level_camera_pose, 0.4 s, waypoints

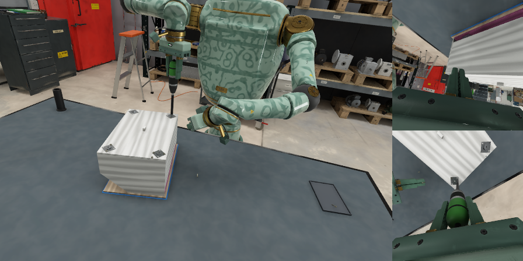R -61 243 816, 0 100 0, -80 0 60, 35. L 21 397 705, -48 64 61, -79 0 -62, 2. Base. Camera 574, 5 51 86, 100 -10 0
R485561454500600500420500560035 L505599426452564561421500438002 B500500500

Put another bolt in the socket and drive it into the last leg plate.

R485560454501600500420500560025 L505599426452564561421500438000
